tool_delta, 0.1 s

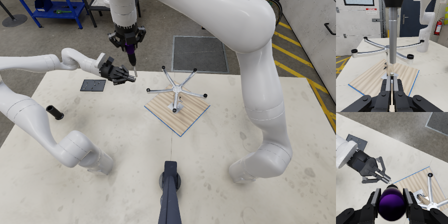R -154 406 547, -14 94 31, 93 1 38, 37. L -190 605 555, 95 21 -22, -22 0 -98, 2. Camera 1570, 0 86 51, 100 0 0

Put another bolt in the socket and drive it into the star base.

R500500499500500500490 L502500503500500500498
